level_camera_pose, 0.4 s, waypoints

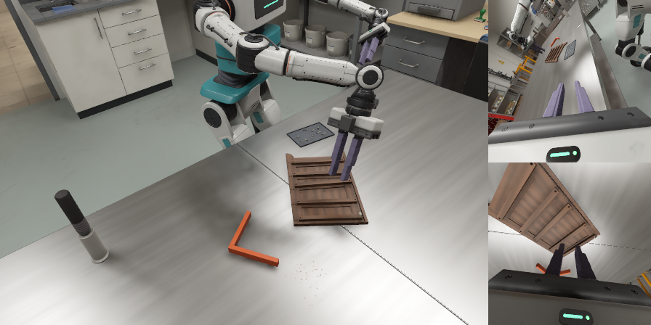R 209 599 651, -26 91 -34, 63 -11 -77, 27. L 470 579 1332, -42 41 -81, -53 61 59, 27. Base. Camera 703, -5 64 77, 100 8 0
R552650413474591466563489423027 L618645583458541419447561559027 B500500500

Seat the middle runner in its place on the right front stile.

R546652421472594481537492407027
